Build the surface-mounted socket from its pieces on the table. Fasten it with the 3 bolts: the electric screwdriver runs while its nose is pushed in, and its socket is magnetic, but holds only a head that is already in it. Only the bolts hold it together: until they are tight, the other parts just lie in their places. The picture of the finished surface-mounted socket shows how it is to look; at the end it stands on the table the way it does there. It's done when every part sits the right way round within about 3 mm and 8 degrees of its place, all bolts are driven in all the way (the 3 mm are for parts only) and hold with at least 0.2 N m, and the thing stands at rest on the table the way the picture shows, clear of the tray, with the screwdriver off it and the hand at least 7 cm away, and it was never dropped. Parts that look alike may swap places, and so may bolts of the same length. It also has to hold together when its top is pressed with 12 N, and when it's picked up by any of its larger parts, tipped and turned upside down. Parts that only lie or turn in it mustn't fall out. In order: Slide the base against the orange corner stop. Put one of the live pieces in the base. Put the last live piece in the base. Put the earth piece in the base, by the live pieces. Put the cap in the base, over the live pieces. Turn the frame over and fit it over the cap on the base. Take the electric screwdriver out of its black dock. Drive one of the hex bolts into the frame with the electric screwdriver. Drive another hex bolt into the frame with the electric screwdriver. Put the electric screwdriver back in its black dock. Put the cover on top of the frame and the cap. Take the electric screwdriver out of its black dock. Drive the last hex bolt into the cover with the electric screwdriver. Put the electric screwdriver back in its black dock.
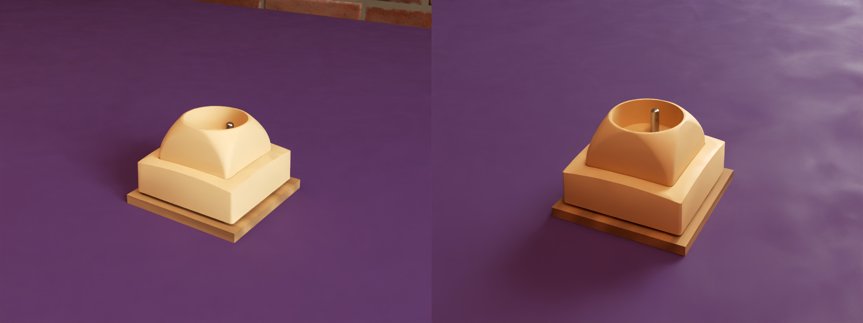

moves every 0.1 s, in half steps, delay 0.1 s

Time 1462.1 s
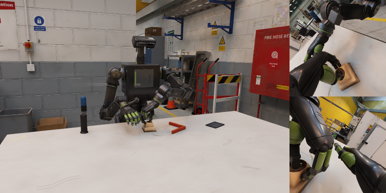C511 R488605551534586463527454416000t565596580i523581605m505584611r486579606l469568591e427614642 L505605572501600501598499520015t516465623i523435625m506436624r491460564l479461558e574566632

Li500498501m500497501
L501500502m500499501
hold
Lm500501500
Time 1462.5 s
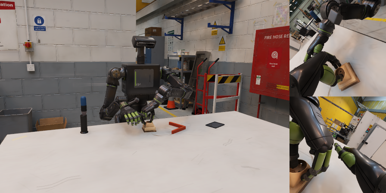C511 R488605551534586463527454416000t565596580i523581605m505584611r486579606l469568591e427614642 L505605572501600501598499520024t516472624i523433626m506433626r490460566l479461559e574566632

Lt499501501
L501500504
hold
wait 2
L501500502
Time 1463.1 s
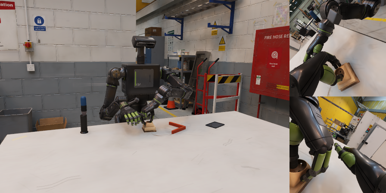C511 R488605551534586463527454416000t565596580i523581605m505584611r486579606l469568591e427614642 L505605572501600501598499520024t515472625i523433626m506434625r490460566l479461559e574566632

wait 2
L503496501
L503492501t500512500i500491500m500490500
L503490501498500501500t499514500
L503490503499500503500t499515500i500491500m500490500
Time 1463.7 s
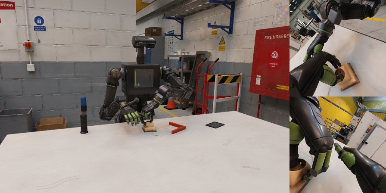C511 R488605551534587463527454416000t565596580i523581605m505584611r486579606l469568591e427614642 L505605572501600500598499520038t515480625i523427626m507427626r490460566l479461559e574566632

L506492504500500504500t500522499i500486500m500486500
L508500505498500505500t501520498
L510506503498500505500
L510516503t501508499
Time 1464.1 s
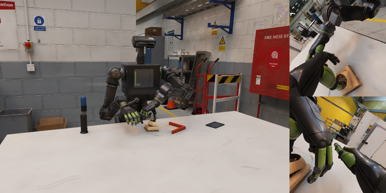C511 R488605551534586463527453416000t565596580i523581605m505584611r486579606l469568591e427614642 L506604572498600499598502520069t514497623i524414626m507413626r490460566l479461559e576567633

L508528504501500502500
L508538504t501504500
L512544504t502504500
L517546505
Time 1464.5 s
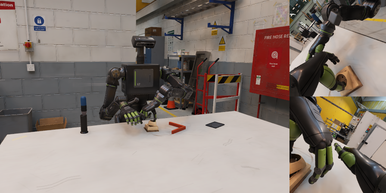C511 R488605551534586463527453416000t565596580i523581605m505584611r486579606l469568591e427614642 L505604572499600498598502520066t514494623i524413626m507413626r490460566l479461559e575567633

L517546505t503506501
L517546505502500506500
hold
Lt504509501
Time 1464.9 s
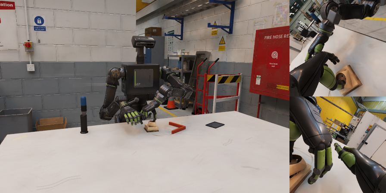C511 R488605551534586463527453416000t565596580i523581605m505584611r486579606l469568591e427614642 L506604572500600498598501520063t514491623i524413626m507413626r490460566l479461559e575567633

hold
Lt504510501
hold
Lt505511501
hold
Lt505512500
hold
Lt505512500
Lt505513500
hold
Lt506513500
hold
Lt506514500
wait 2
Lt506515500
hold
Lt506515499
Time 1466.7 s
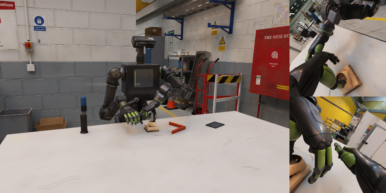C511 R488605551534586463527453416000t565596580i523581605m505584611r486579606l469568591e427614642 L505604572500600498598501519064t515492625i524413626m507413626r490460566l479461559e575567633

hold
hold
Lt507515499
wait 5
Lt507514499
hold
hold
hold
Lt507513500
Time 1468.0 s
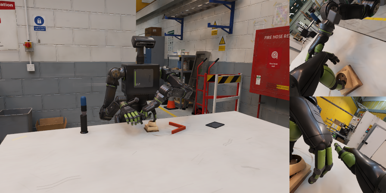C511 R488605551534586463527453416000t565596580i523581605m505584611r486579606l469568591e427614642 L506604572500600498598501519064t515492623i524413626m507413626r490460566l479461559e575567633

Lt507512500
Lt507512499
Lt508512499
Lt508512499
Lt508511500
Lt507510500
Lt507509500
Lt507509500
Lt507508500
Lt507508500
Lt506507500
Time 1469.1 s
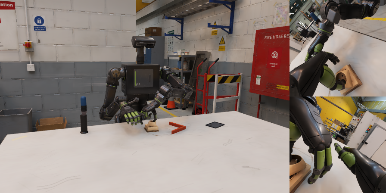C511 R488605551534586463527453416000t565596580i523581605m505584611r486579606l469568591e427614642 L506605572500600498598501519061t517489622i524413626m507413626r491460566l479461559e575567633

hold
Lt504509501
Lt503509501
hold
hold
Lt502509501
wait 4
Lt502508501
hold
hold
hold
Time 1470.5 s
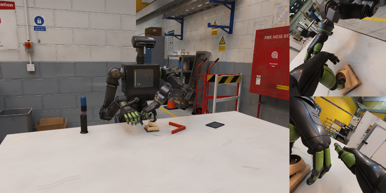C511 R488605551534586463527453416000t565596580i523581605m505584611r486579606l469568591e427614642 L506605572499600499598501519060t517488622i524413626m507413626r491460566l479461559e575568633

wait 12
Lt501509502
hold
hold
Lt501511502
hold
Lt501513501
hold
Lt501514501
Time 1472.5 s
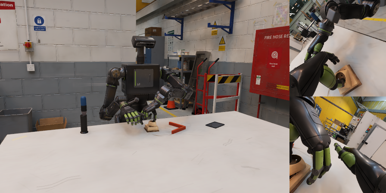C511 R488605551534586463527453416000t565596580i523581605m505584611r486579606l469568591e427614642 L506605572499600498598502520060t516488623i524413626m507413626r491460566l479461559e576568633

Lt501514501
Lt501515501
hold
Lt501516501
hold
Lt501516500
Lt501517500
Lt501518499
hold
L514536503t501518499
L514530503t501518499
L514526503
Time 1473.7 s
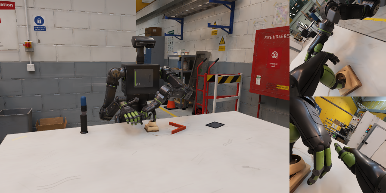C511 R488605551534586463527453416000t565596580i523581605m505584611r486579606l469568591e427614642 L506605572499600498598502520061t516489624i524413626m507413626r490460566l479461559e576568633

L512522504
L510518505
L510514503
L510508503
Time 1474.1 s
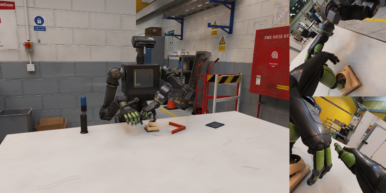C511 R488605551534586463527453416000t565596580i523581605m505584611r486579606l469568591e427614642 L506605572498600499598502520062t516490624i524413626m507413626r491460566l479461559e576568633

L510504503
L508500504t501514498
L505498502t501510498
L503490501t501503499
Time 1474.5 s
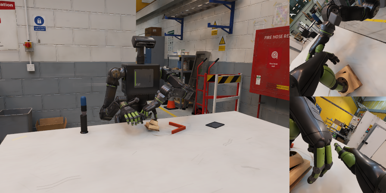C511 R488605551534586463527454416000t565596580i523581605m505584611r486579606l469568591e427614642 L506604572498600499598502520075t516502623i524413626m507413626r491460566l479461559e576567633

L501482502t502498500
L500474504t500493501
L500474504t499493501
L501484502t498494501
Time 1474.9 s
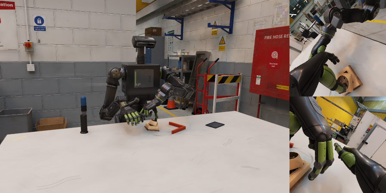C511 R488605551534586463527454416000t565596580i523581605m505584611r486579606l469568591e427614642 L506600572497600499598503520071t517499623i524413626m507413626r491460566l479461559e577566633

hold
L501498502t499498501
hold
hold
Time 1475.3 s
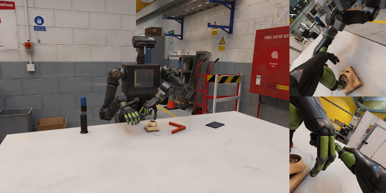C511 R488605551534587463527454416000t565596580i523581605m505584611r486579606l469568591e427614642 L506599572497600499598503520066t516494624i524413626m507413626r491460566l479461559e577565633

hold
L501498502
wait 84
L501498502500502500500
L503498503498506501500
L508496504499512503500
L511498502500518504500
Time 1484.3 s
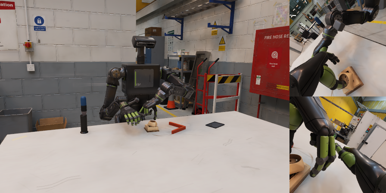C511 R488605551534586463527454416000t565596580i523581605m505584611r486579606l469568591e427614642 L507599572496600499599504517066t515494624i524413626m507413626r491460566l479461559e576566633

L513498501498524505500
L516500503498530505500
L518502504498532505500
L518504504498532505500
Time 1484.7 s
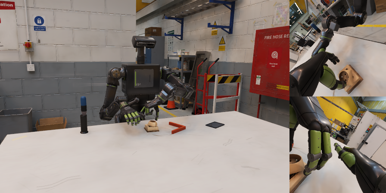C511 R488605551534587463527454416000t565596580i523581605m505584611r486579606l469568591e427614642 L510599572492600499600508497066t515494624i524413626m507413626r491460566l479461559e574565632

L518506504498532505500
L516506503497530503500
L513506501499526503500
L510504503499520503500
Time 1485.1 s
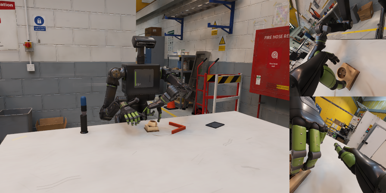C511 R488605551534587463527454416000t565596580i523581605m505584611r486579606l469568591e427614642 L513601572489599499596511475066t515494624i524413626m507413626r491460566l479461559e571564630

L507502502499512503500
L505498502
hold
hold
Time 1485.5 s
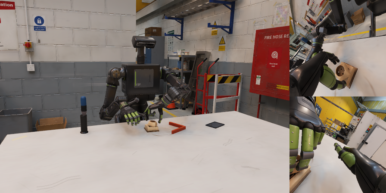C511 R488605551534586463527454416000t565596580i523581605m505584611r486579606l469568591e427614642 L514601572487599500594512467066t515494624i524413626m507413626r491460566l479461559e570564629

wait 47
Li500499500
L501502502499502498500t500495500i500501500m500503500r500500499
L499506503t500488500i500504500m500506499r500500497l500499498
L497510503t500482499i500508500m500509499l500500497
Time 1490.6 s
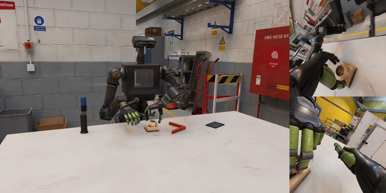C511 R488605551534586463527454416000t565596580i523581605m505584611r486579606l469568591e427614642 L514602572488599500594511466059t516489625i524414626m507415625r491460565l479461559e569564629

L497516503499500498500t499503500i500500499m500498500r500500501l500500501
L499516503499502498500i500497500
L499512503t500513500
L499506503t500505500
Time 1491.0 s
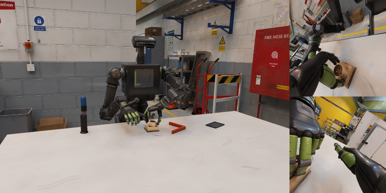C511 R488605551534586463527454416000t565596580i523581605m505584611r486579606l469568591e427614642 L513606573489599500593510466062t515491625i524414626m507414625r491460566l479461560e568565629

L499504503
hold
hold
hold
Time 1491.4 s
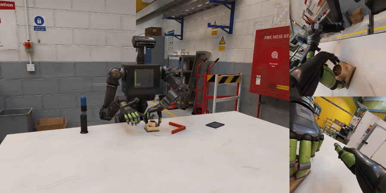C511 R488605551534586463527454416000t565596580i523581605m505584611r486579606l469568591e427614642 L513606573489599500593510466064t515493625i524414626m507414625r490460566l479461560e568565629

hold
Lt500499500m500501500
Lt500495500i500504500m500505500
hold
Lt500496500i500504500m500505500
Lt500496500i500504500m500504500
Lt500496500i500504500
Li500502500r500500499l500500499
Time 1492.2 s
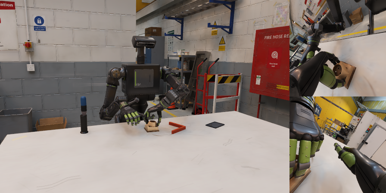C511 R488605551534586463527454416000t565596580i523581605m505584611r486579606l469568591e427614642 L513606573489599500593510466051t515486625i524420626m506421625r490460566l479461560e568565629

Lt500494499i500503499m500504499r500500497l500500497
Lt500494499i500503499m500504499
Lt500494499i500504499m500504499r500500497l501500497
Li500503500m500504500r500500497l501499498
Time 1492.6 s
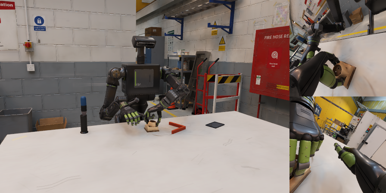C511 R488605551534586463527454416000t565596580i523581605m505584611r486579606l469568591e427614642 L513606573489599500593510466047t515484624i524422625m507422625r491460563l479461557e568565629

Ll500500498
Lr500500497l500500498
Lr499499498l500500498
Lt501494500
Lr500499499l500499499
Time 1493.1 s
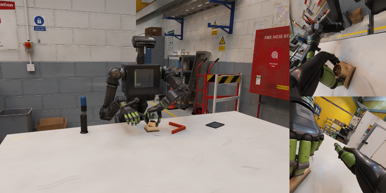C511 R488605551534586463527454416000t565596580i523581605m505584611r486579606l469568591e427614642 L513606573489599500593510466046t515484624i524422625m507423625r490460560l479460554e568565629

Lr500499499
hold
hold
Lt500494499r500499499
hold
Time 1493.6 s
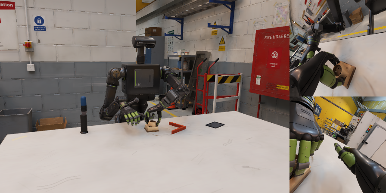C511 R488605551534586463527454416000t565596580i523581605m505584611r486579606l469568591e427614642 L513606573489599500593510466046t515484625i524422625m507423625r490458558l479459553e568565629

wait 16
Lm500504499
hold
hold
hold
hold
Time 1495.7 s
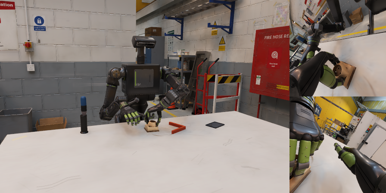C511 R488605551534586463527454416000t565596580i523581605m505584611r486579606l469568591e427614642 L513606573489599500593510466046t515484624i524422625m507423625r490458558l479459553e568565629

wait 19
L501496502499500498500e503492497
L501496502500500496500
L501494502500500494500
L499490503499500492500
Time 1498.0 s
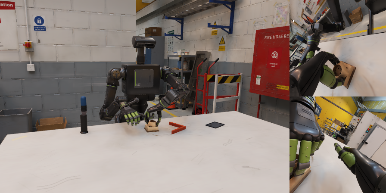C511 R488605551534586463527454416000t565596580i523581605m505584611r486579606l469568591e427614642 L513606573492600500594508466046t515484624i524422625m507423625r490458558l479459553e568564629

L499484503500500489500
L499482503500500489500
L499484503501500491500
L499486503500500494500
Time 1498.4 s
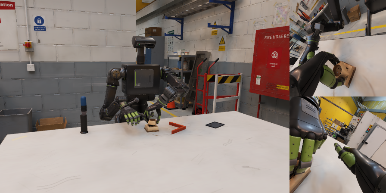C511 R488605551534586463527454416000t565596580i523581605m505584611r486579606l469568591e427614642 L513603573499600500594501466046t515484624i524422625m507423625r490458558l479459553e567561627

L499490503
L501494502499500498500
hold
hold
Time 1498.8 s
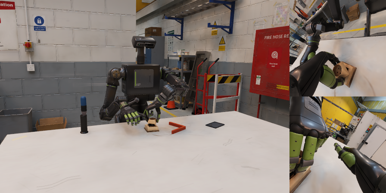C511 R488605551534586463527454416000t565596580i523581605m505584611r486579606l469568591e427614642 L513602572501600500594499466046t515484624i524422625m507423625r490458558l479459553e567560627

L501498504
hold
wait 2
L501496502500496500500
L501492502500490500500
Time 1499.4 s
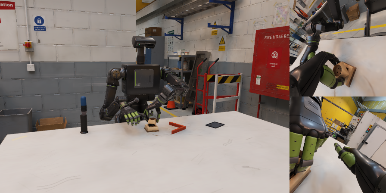C511 R488605551534586463527454416000t565596580i523581605m505584611r486579606l469568591e427614642 L513602573501600500594499467046t515484624i524422625m507423625r490458558l479459553e567560627

L501488504500482500500
L501484504500474500500
L501480504500468500500
L500478504501464502500
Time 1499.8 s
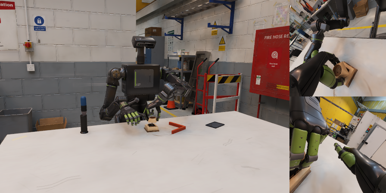C511 R488605551534586463527454416000t565596580i523581605m505584611r486579606l469568591e427614642 L513599573502600500599498484046t515484624i524422625m507423625r490458558l479459553e572561629

L501478502501464502500
L501480502500464500500e531496514
L501480502498466501500
L501480504498468501500
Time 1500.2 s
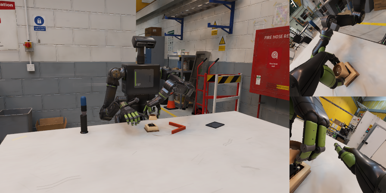C511 R488605551534586463527453416000t565596580i523581605m505584611r486579606l469568591e427614642 L513595573501600500599499511046t515484624i524422625m507423625r490458558l479459553e579561632

L501486504500474500500
L501490502500482500500
hold
L499496503500498500500
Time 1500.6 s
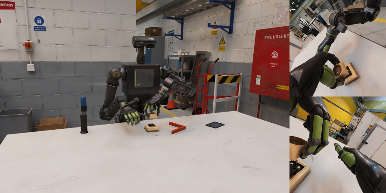C511 R488605551534587463527454416000t565596580i523581605m505584611r486579606l469568591e427614642 L513593573501600500597499525046t515484624i524422625m507423625r490458558l479459553e581561634

hold
Lt501494500
hold
hold
Lt500494499
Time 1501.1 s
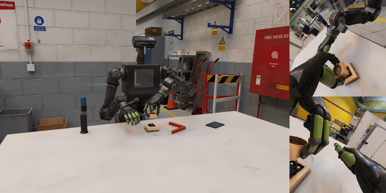C511 R488605551534586463527454416000t565596580i523581605m505584611r486579606l469568591e427614642 L513593573501600500597499525046t516484625i524422625m507423625r490458558l479459553e581561634

hold
hold
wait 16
Lt499494500
hold
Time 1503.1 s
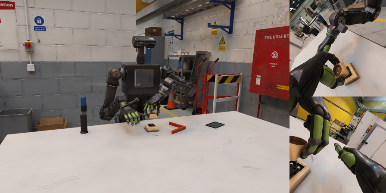C511 R488605551534586463527454416000t565596580i523581605m505584611r486579606l469568591e427614642 L513593573501600501597499525046t516484624i524422625m507423625r490458558l479459553e581561634

hold
Lt500494499
hold
hold
